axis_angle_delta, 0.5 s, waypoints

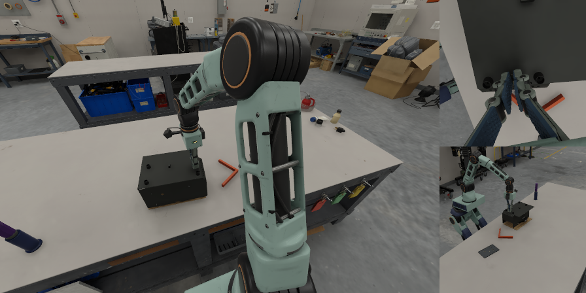R 504 50 175, -1 0 -100, 100 8 -1, 6. Base. Camera 0 108 691, 72 -25 -65, -32 -95 0

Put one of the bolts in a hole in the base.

position: -0.1 0.0 -0.5; gripper: 0.0
base: 0.0 0.0 0.0
